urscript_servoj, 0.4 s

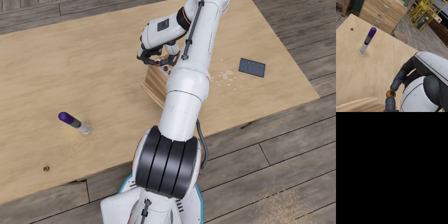R joints 34 26 70 -102 -118 114, 584 -194 294, 1 5 -100, 33 94 5, 6, tips 25 47 154, 26 84 156, 9 64 89, -14 61 80, -31 59 72. Torso joints 415. Base. Camera 196 -93 838, 32 -13 -94, -32 -95 3
servoj([0.6010, 0.4461, 1.2176, -1.7762, -2.0577, 1.9979])
rq_move(243)
set_thumb([0.025, 0.047, 0.154])
set_index([0.026, 0.084, 0.156])
set_middle([0.009, 0.064, 0.089])
set_ring([-0.014, 0.061, 0.080])
set_little([-0.031, 0.059, 0.072])
set_torso([0.415])
set_base([0.000, 0.000, 0.0000])

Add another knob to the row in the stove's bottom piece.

servoj([0.6940, 0.5982, 1.1055, -1.8025, -2.0716, 1.9106])
rq_move(255)
set_thumb([0.025, 0.051, 0.153])
set_index([0.026, 0.080, 0.155])
set_ring([-0.014, 0.061, 0.079])
set_little([-0.030, 0.059, 0.072])
set_base([0.000, 0.000, -0.0001])
